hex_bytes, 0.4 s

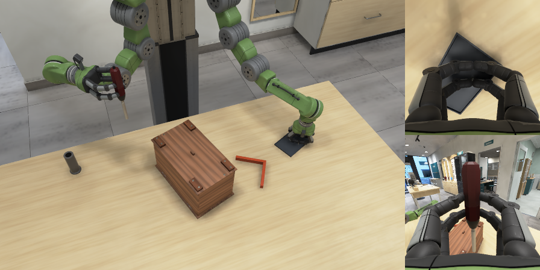R -266 731 824, 90 -8 -42, -42 2 -91, 20, tips 19 -19 145, 18 17 145, -18 18 146, -18 -18 145. L 449 1225 1016, 5 99 16, 97 -1 -26, 0, tips 18 7 129, 18 -5 128, -18 -7 129, -18 7 129. Base. Camera 1988, 0 76 65, 100 0 0

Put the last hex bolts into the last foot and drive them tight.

7FD805801800800800F7080080080080080080080080080080080080080A8057A7800800800FF28008158068007E680E8007F281180081B80E800800800
